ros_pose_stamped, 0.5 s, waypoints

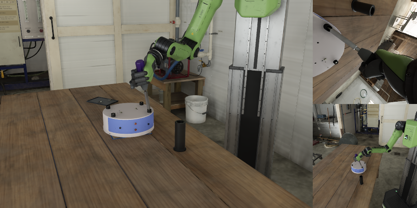R 580 -363 234, 58 -76 -31, 64 65 -40, 0, tips 35 65 102, 20 38 67, 5 38 67, -9 33 63. Base. Camera 1530 242 508, -85 -43 -31, -45 89 -1
pose: {position: {x: 0.5799, y: -0.3629, z: 0.2344}, orientation: {x: 0.196, y: 0.785, z: -0.367, w: 0.458}}
gripper: {position: 0.0000}
thumb: {thumb_x: 0.0346, thumb_y: 0.0652, thumb_z: 0.1019}
index: {index_x: 0.0201, index_y: 0.0385, index_z: 0.0674}
middle: {middle_x: 0.0051, middle_y: 0.0378, middle_z: 0.0670}
ring: {ring_x: -0.0094, ring_y: 0.0332, ring_z: 0.0635}
base: {forward: 0.0000, left: 0.0000, turn_left: 0.000}

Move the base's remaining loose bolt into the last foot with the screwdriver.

pose: {position: {x: 0.5433, y: -0.3572, z: 0.2518}, orientation: {x: 0.190, y: 0.735, z: -0.281, w: 0.587}}
thumb: {thumb_x: 0.0346, thumb_y: 0.0682, thumb_z: 0.1000}
index: {index_x: 0.0207, index_y: 0.0442, index_z: 0.0565}
middle: {middle_x: 0.0054, middle_y: 0.0458, middle_z: 0.0554}
ring: {ring_x: -0.0102, ring_y: 0.0422, ring_z: 0.0504}
